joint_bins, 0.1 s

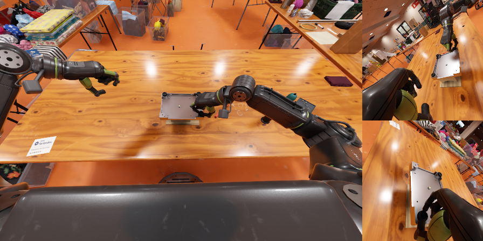R joints 49 48 -56 121 66 -67 2, 410 -102 137, 0 0 -100, 51 86 0, 10, tips 17 30 106, 18 65 108, 6 45 63, -10 43 56, -22 42 51. L joints 34 65 -15 111 103 -71 -29, 439 258 272, 13 -23 -96, -48 83 -27, 21, tips 17 -22 107, 17 -72 108, 7 -44 74, -10 -41 66, -21 -39 59. Torso joints 409. Base. Head -1 58. Camera 91 -1 603, 52 -1 -85, -2 -100 0

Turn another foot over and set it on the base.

128 128 128 128 128 128 128 0 128 128 128 128 128 128 128 128 128 128 128 128 128 128 128 128 128 128 128 128 128 128 57 128 128 128 128 128 128 128 128 128 128 128 128 128 128 128 128 128 128 128 128 128
